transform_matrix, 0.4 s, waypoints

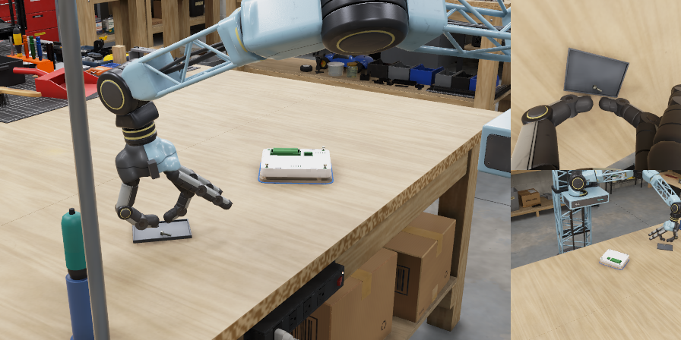R 691 455 39, -7 -15 -99, -49 -85 16, 8, tips 0 -17 158, 30 125 157, 0 15 160, -30 124 157. Camera -187 1253 602, 59 -72 -36, -78 -63 -1
matrix: 0.866 -0.495 -0.072 0.691 -0.500 -0.854 -0.147 0.455 0.011 0.163 -0.987 0.039; gripper: 0.008; thumb: 0.000 -0.017 0.158; index: 0.030 0.125 0.157; middle: 0.000 0.015 0.160; ring: -0.030 0.124 0.157

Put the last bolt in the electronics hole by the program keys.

matrix: 0.867 -0.493 -0.072 0.701 -0.498 -0.855 -0.146 0.448 0.010 0.162 -0.987 0.010; gripper: 0.009; thumb: 0.000 -0.016 0.158; ring: -0.030 0.124 0.158
